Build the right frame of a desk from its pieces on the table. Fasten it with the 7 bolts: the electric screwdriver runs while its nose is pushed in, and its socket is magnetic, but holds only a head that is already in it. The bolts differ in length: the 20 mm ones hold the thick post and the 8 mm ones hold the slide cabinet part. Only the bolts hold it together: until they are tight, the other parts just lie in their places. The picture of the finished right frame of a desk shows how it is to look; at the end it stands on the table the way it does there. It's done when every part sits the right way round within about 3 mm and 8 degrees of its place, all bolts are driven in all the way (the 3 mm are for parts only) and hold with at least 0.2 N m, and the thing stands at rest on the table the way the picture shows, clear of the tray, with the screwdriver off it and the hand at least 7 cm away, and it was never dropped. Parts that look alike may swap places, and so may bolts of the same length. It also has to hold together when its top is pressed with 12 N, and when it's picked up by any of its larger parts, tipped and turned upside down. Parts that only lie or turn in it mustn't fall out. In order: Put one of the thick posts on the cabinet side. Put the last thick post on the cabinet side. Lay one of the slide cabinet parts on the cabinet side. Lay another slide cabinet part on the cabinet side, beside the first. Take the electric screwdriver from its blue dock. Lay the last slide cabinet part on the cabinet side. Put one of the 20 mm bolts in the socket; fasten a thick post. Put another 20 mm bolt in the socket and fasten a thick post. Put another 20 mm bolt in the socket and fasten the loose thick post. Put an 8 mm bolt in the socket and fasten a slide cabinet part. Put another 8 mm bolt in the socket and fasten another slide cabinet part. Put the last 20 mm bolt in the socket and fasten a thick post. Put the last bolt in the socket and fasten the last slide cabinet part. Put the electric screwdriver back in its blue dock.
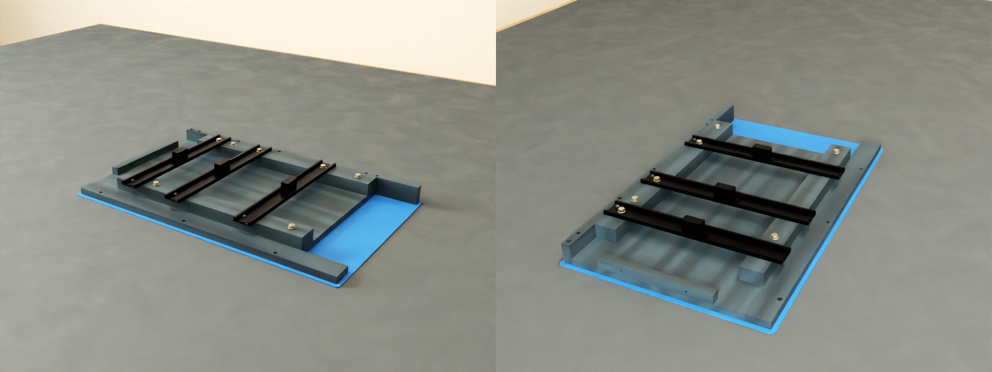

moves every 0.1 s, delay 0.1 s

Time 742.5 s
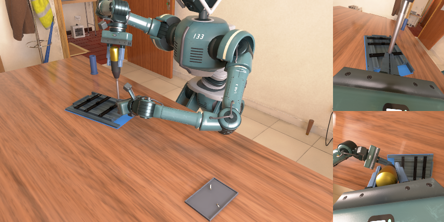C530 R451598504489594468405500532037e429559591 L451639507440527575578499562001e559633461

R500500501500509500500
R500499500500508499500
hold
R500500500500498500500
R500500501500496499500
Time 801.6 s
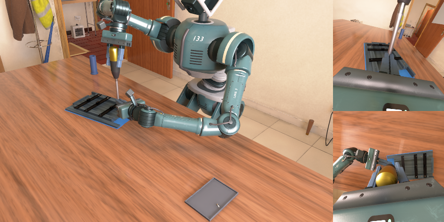C530 R451598503487594469408500539037e430560590 L451638507438511578578500562002e560640465

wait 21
L500500500501500500515
R500500500 L500500500501500500510
hold
hold
hold
hold
L501500500
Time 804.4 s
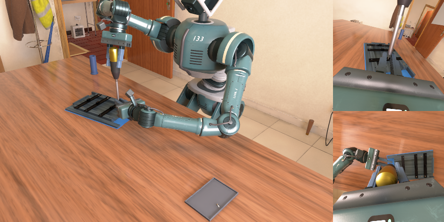C530 R451599503487594469408501539037e430560590 L451638507438510578578499562012e560641465

R500498500 L502500499
R500497500 L503500496
L508500491500499499500
L513502484501499496500
L518503476502499489500
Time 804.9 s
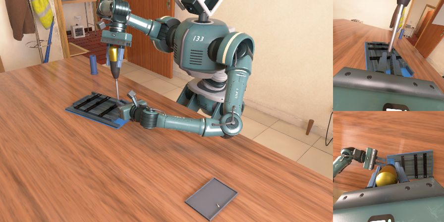C530 R451598503487594469408501539037e430560589 L454639503438511577577496563012e564640463

R498499500500501500500 L523504469504497481500
R495502501500505500500 L528504465506495474500
R491507501500508500500 L530505462507493469500
R486512500500511500500 L532505461507490466500
R482516500501513500500 L533506461507488465500
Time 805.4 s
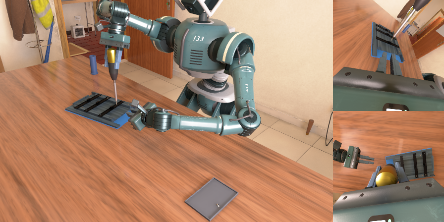C530 R447602503484594471413501550037e430561590 L469641483441535572556454569012e577626452

R482520500501513500500 L533506461507486467500
R485521500500512500500 L534505460507484467500
R490517501500509501500 L534504460506483467500
R494511501500505501500 L532504459505482469500
R497507501e500500501 L533506458504479470500
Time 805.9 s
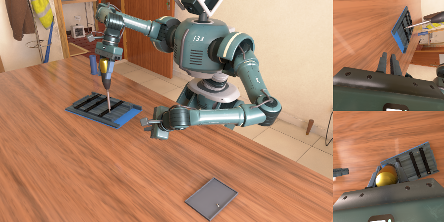C530 R439612504478594475424500565037e428564589 L487645460450562561496428570012e588611447

R499503500 L534507458503477470500
R501500500 L533506458502476471500
L531505458501475473500
L531504457500474474500
L533503456499472476500
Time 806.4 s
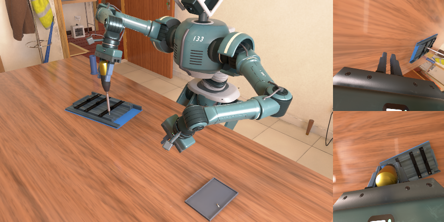C530 R439613503478594475424500565037e428564589 L506648436465583543432446549012e593603446

L535505457498471477500e506486499
L536506457497470478500
L535504456495469480500
L534504456494469482500
L534504456493469483500
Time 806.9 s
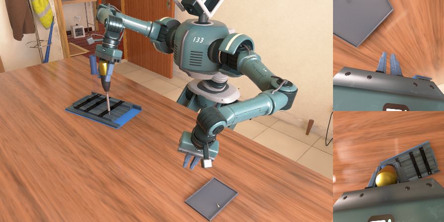C530 R439613504478594475424500565037e429565589 L525650412482596521402482500012e595597446

L533504457492469485500
L530507461491471487500
L526510468492475490500
L519513477493482493500
L512514487496489496500
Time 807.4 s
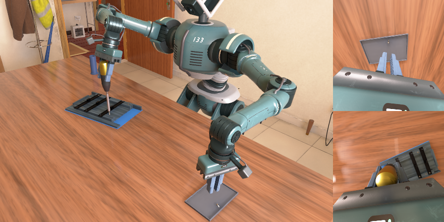C530 R439613503478594475424500565037e429565589 L541655392499600502412500453012e594596445

L505511494498495498500
L501508498
hold
hold
L500500500
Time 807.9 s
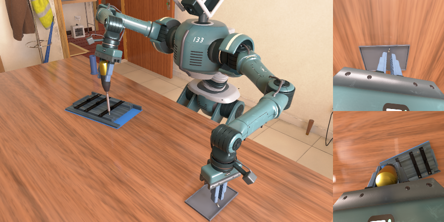C530 R439613503478594475424500565037e429565589 L542658391500600500414500449012e593598445

hold
hold
hold
hold
hold
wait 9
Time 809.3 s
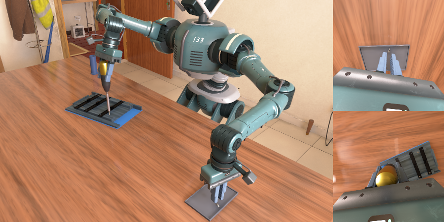C530 R439613503478594475424500565037e429565589 L542658391500600500414500450012e593598445

hold
hold
hold
hold
hold
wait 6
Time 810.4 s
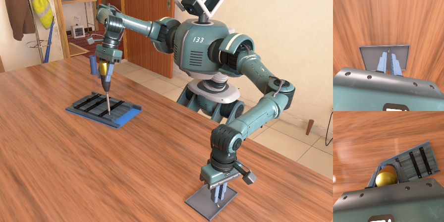C530 R439613503478594475424500565037e429565589 L542658391500600500414500450012e593598445

hold
hold
hold
hold
hold
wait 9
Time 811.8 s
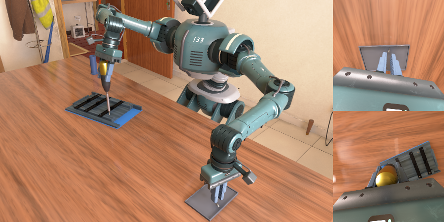C530 R439613503478594475424500565037e429565589 L542658391500600500414500450012e593598445

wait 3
R500502500
R500505499
R500506499
R501504499
R501503500
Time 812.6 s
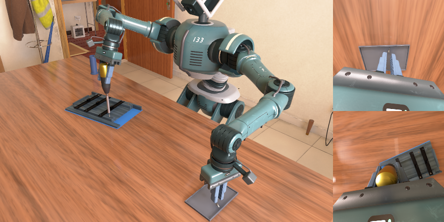C530 R439616503478594475424500565037e428566589 L542658391500600500414500450012e593598445

hold
R500501500
R501501500
R501502500
hold
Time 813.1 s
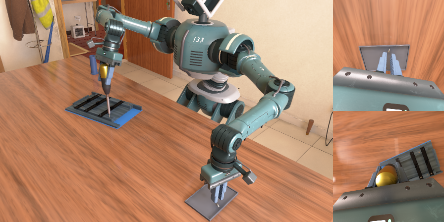C530 R439616503478594475424500565037e428566589 L542658391500600500414500450012e593598445

hold
R500502500
hold
hold
hold
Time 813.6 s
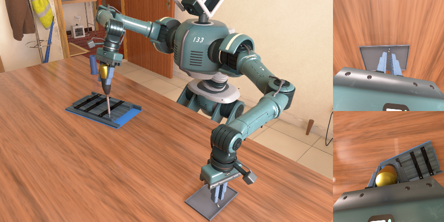C530 R439616503478594475424500565037e428566589 L542658391500600500414500450012e593598445

hold
hold
hold
hold
hold
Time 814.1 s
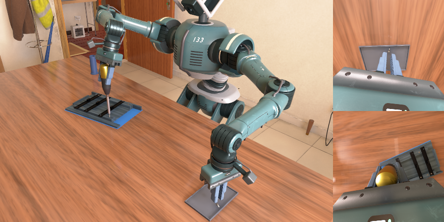C530 R439616503478594475424500565037e428566589 L542658391500600500414500450012e593598445

hold
hold
hold
hold
hold
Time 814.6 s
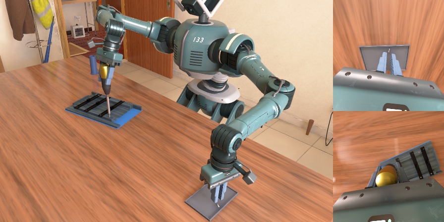C530 R439616503478594475424500565037e428566589 L542658391500600500414500450012e593598445

hold
hold
hold
hold
hold
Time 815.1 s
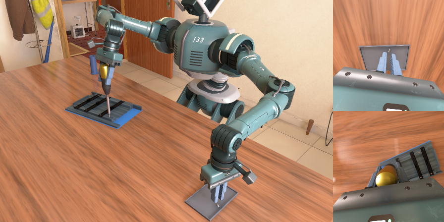C530 R439616503478594475424500565037e428566589 L542658391500600500414500450012e593598445

hold
hold
hold
hold
hold
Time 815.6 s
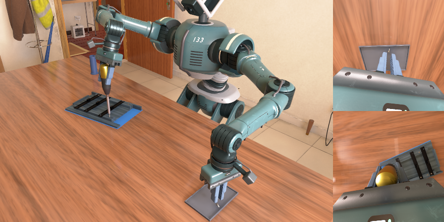C530 R439616503478594475424500565037e428566589 L542658391500600500414500450012e593598445

hold
hold
hold
hold
hold
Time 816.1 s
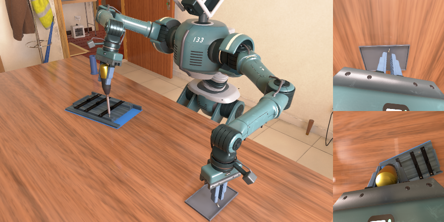C530 R439616503478594475424500565037e428566589 L542658391500600500414500450012e593598445

hold
hold
hold
hold
hold
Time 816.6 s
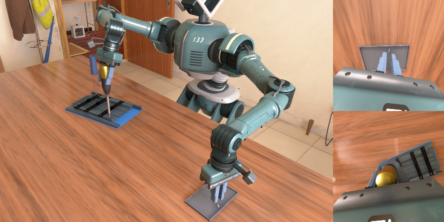C530 R439616503478594475424500565037e428566589 L542658391500600500414500450012e593598445

hold
hold
hold
hold
hold
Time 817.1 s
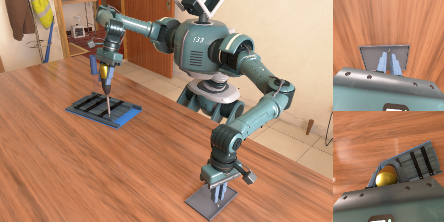C530 R439616503478594475424500565037e428566589 L542658391500600500414500450012e593598445

hold
hold
hold
hold
hold
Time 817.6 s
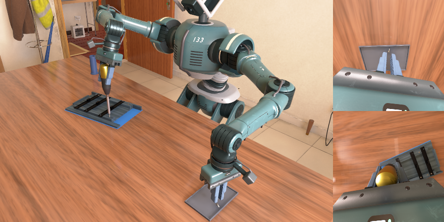C530 R439616503478594475424500565037e428566589 L542658391500600500414500450012e593598445

hold
hold
hold
R501502502
hold
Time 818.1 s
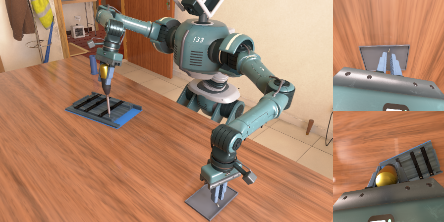C530 R440616503478594475424500565037e428566589 L542658391500600500414500450012e593598445

R501502502
R501502502
hold
R499502499
R498502498
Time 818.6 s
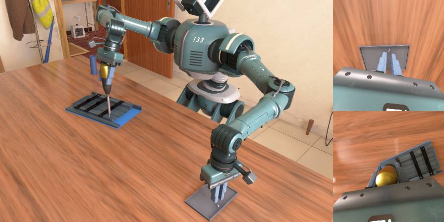C530 R440616504478594474424500565037e428566589 L542658391500600500414500450012e593598445

R498502498
hold
hold
hold
hold
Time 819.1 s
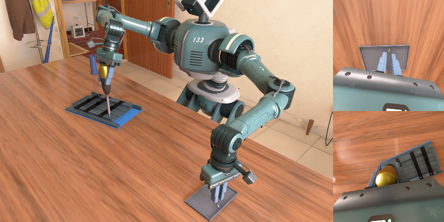C530 R439616503478594475424500565037e428566589 L542658391500600500414500450012e593598445

hold
hold
hold
hold
hold
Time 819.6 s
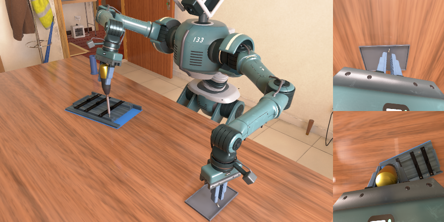C530 R439616503478594475424500565037e428566589 L542658391500600500414500450012e593598445

hold
hold
hold
hold
hold
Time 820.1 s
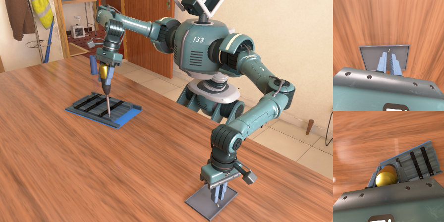C530 R439616503478594475424500565037e428566589 L542658391500600500414500450012e593598445

hold
hold
hold
hold
hold
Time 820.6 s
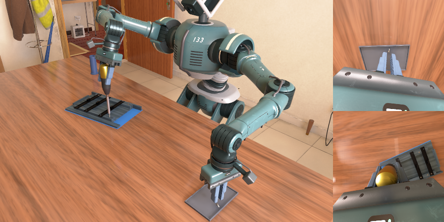C530 R439616503478594475424500565037e428566589 L542658391500600500414500450012e593598445

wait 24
R500502500
R501502501
R502502502
R502502502
R502502502
hold
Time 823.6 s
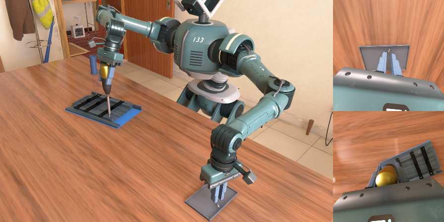C530 R440616504477594474424499565037e428566589 L542658391500600500414500450012e593598445

R500502500
R498502499
R498502499
R499502499
hold
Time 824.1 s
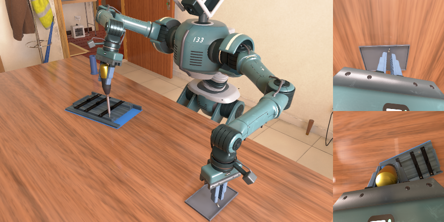C530 R439616503478594475424500565037e428566589 L542658391500600500414500450012e593598445

hold
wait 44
R501502501
R502502502
R502502503
hold
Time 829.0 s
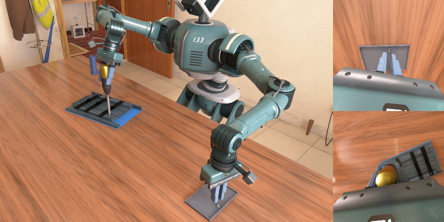C530 R440616504477594474424499565037e428566589 L542658391500600500414500450012e593598445

hold
R500502499
R498502497
R498502497
hold
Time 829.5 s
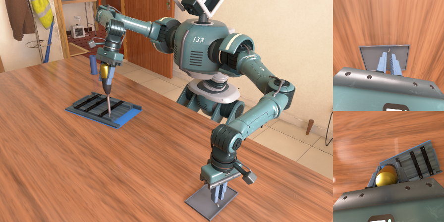C530 R439616503478594475424500565037e428566589 L542658391500600500414500450012e593598445

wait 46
R500501500
R500498500
R500496500
R500493500
R500491500
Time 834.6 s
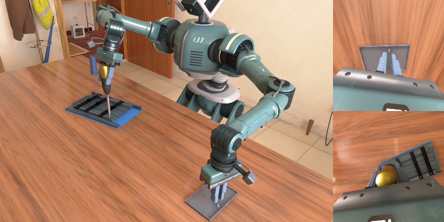C530 R439615503478594475424500565037e428566589 L542658391500600500414500450012e593598445

R500492499
R500494499
R500496500
hold
hold
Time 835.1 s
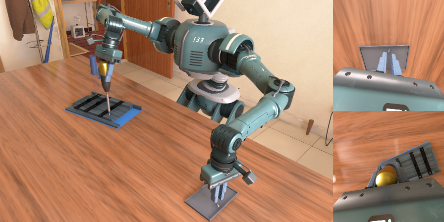C530 R439613503478594475424500565037e429565588 L542658391500600500414500450012e593598445

hold
hold
hold
hold
hold
hold
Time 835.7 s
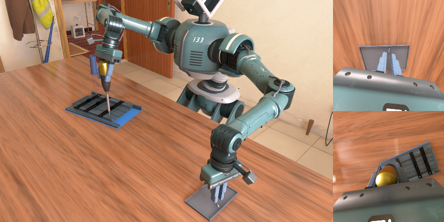C530 R439613503478594475424500565037e429565589 L542658391500600500414500450012e593598445

hold
hold
hold
hold
hold
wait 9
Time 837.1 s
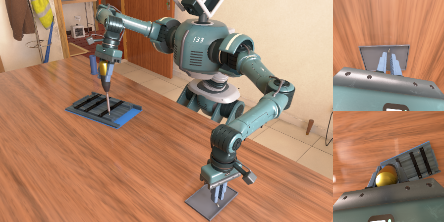C530 R439613503478594475424500565037e429565588 L542658391500600500414500450012e593598445

hold
hold
hold
hold
hold
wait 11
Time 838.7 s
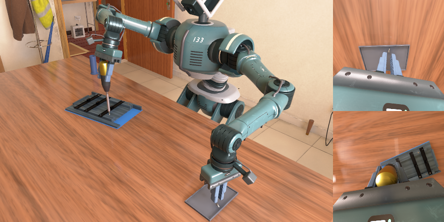C530 R439613503478594475424500565037e429565588 L542658391500600500414500450012e593598445

hold
hold
hold
hold
hold
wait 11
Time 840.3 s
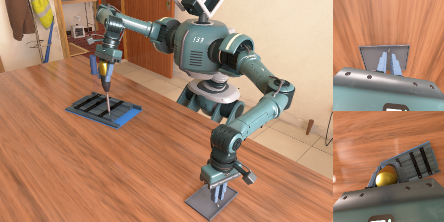C530 R439613503478594475424500565037e429565588 L542658391500600500414500450012e593598445

hold
hold
hold
hold
hold
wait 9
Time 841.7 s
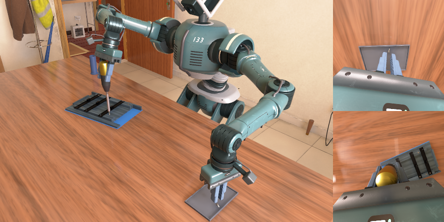C530 R439613503478594475424500565037e429565588 L542658391500600500414500450012e593598445

hold
hold
hold
hold
hold
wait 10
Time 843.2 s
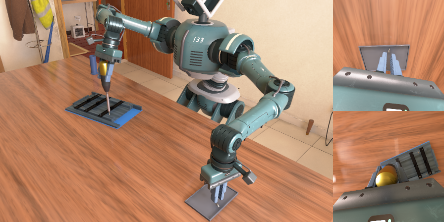C530 R439613503478594475424500565037e429565588 L542658391500600500414500450012e593598445

hold
hold
hold
hold
hold
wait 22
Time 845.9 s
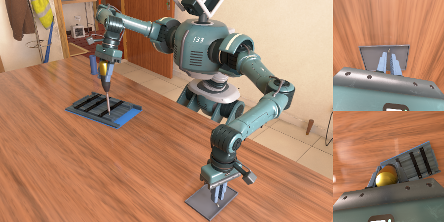C530 R439613503478594475424500565037e429565588 L542658391500600500414500450012e593598445

hold
hold
hold
hold
hold
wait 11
